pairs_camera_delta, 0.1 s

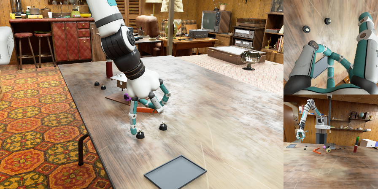R 50 43 770, 44 69 57, 76 5 -64, 4, tips 0 -11 132, 100 -33 139, 5 5 132, -8 10 132, -100 -32 139. Base. Camera 437, 0 -94 -35

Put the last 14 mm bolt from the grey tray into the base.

position x=-5 y=-23 z=+26 rotation rx=+4.9 ry=-3.9 rz=-8.4 grip=-3 thumb thumb_x=+0 thumb_y=+1 thumb_z=-1 index index_x=+0 index_y=+0 index_z=-1 middle middle_x=-1 middle_y=+0 middle_z=+0 ring ring_x=+2 ring_y=-2 ring_z=-1 little little_x=+0 little_y=+0 little_z=+0 | base forward=+0 left=+0 turn_left=+0.0
